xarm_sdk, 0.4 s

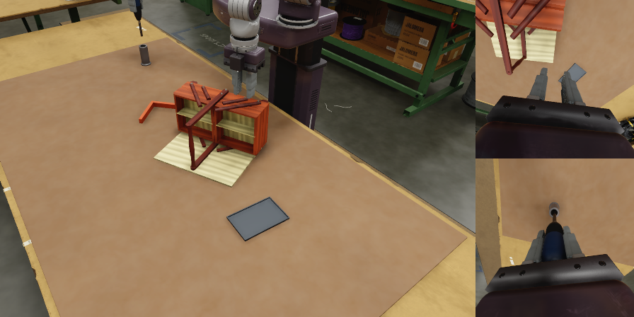R 267 -577 263, 0 1 -100, 89 46 1, 34. L 359 309 293, 0 1 -100, -38 93 1, 30. Base. Camera 902 1016 802, -46 -62 -64, -80 60 0
right.set_servo_cartesian([267.1, -577.3, 262.6, 179.7, -0.3, 117.6])
right.set_gripper_position(310)
left.set_servo_cartesian([358.9, 309.5, 293.3, 179.7, 0.1, -157.9])
left.set_gripper_position(271)
base.move(0.0, 0.0, 0.0)

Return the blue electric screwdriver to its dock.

right.set_servo_cartesian([266.5, -580.8, 194.2, 179.9, 0.3, 117.1])
right.set_gripper_position(0)
left.set_servo_cartesian([359.4, 309.8, 293.0, 179.7, 0.0, -157.9])
base.move(0.1, -0.1, 0.0)
